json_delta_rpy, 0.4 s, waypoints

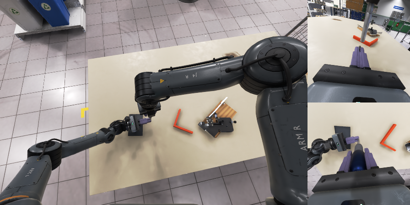R 405 20 238, 1 0 -100, 26 -97 0, 35. L 406 30 57, 26 -96 -10, -97 -26 0, 2. Base. Head 0 69. Camera 216 0 867, 36 0 -93, 0 -100 0

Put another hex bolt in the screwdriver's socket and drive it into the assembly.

{"right": {"position": {"x": 2.1, "y": 0.3, "z": -11.8}, "rotation": {"roll": 0.0, "pitch": -0.1, "yaw": -0.1}, "grip": 0.00}, "left": {"position": {"x": 0.1, "y": 0.1, "z": 0.1}, "grip": 0.05}, "head": {"pan": 0.1, "tilt": 0.0}}
